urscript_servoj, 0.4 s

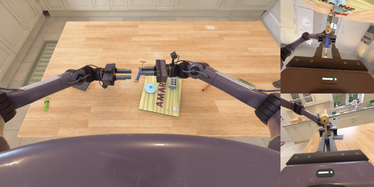R joints 45 43 -71 82 -24 49 45, 504 -5 193, 0 100 -2, 100 0 -10, 14. L joints 50 46 -85 76 -7 61 54, 504 57 168, -2 -100 2, 99 -2 -10, 29. Torso joints 756. Base. Head 0 62. Camera 120 1 688, 47 0 -88, 0 -100 0
servoj([0.7918, 0.7422, -1.2346, 1.4232, -0.4203, 0.8623, 0.7890]) # right
rq_move(223) # right
servoj([0.8721, 0.7987, -1.4768, 1.3221, -0.1147, 1.0729, 0.9381]) # left
rq_move(188) # left
set_torso([0.756])
set_base([0.000, 0.000, 0.0000])
set_head([-0.0012, 1.0823])

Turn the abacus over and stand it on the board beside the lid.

rq_move(255) # right
servoj([0.8719, 0.8084, -1.4773, 1.3137, -0.1172, 1.0931, 0.9348]) # left
set_head([-0.0005, 1.0795])
